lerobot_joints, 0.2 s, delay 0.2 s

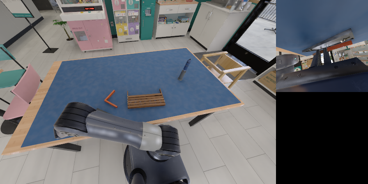R joints -72 68 64 -36 97 -31, 315 356 25, 36 -79 -50, 91 42 0, 12. Torso joints 430. Base. Camera 13 140 687, 59 -12 -80, -20 -98 0
{"j1.pos": -71.8, "j2.pos": 68.5, "j3.pos": 63.7, "j4.pos": -36.1, "j5.pos": 97.1, "j6.pos": -30.7, "grip.pos": 11, "t1.pos": 430.0, "forward.pos": 0.0, "left.pos": 0.0, "turn_left.pos": 0.0}

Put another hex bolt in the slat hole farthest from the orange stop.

{"j1.pos": -71.8, "j2.pos": 69.3, "j3.pos": 63.3, "j4.pos": -36.1, "j5.pos": 96.8, "j6.pos": -30.5, "grip.pos": 11, "t1.pos": 430.0, "forward.pos": 0.0, "left.pos": -0.2, "turn_left.pos": 0.0}
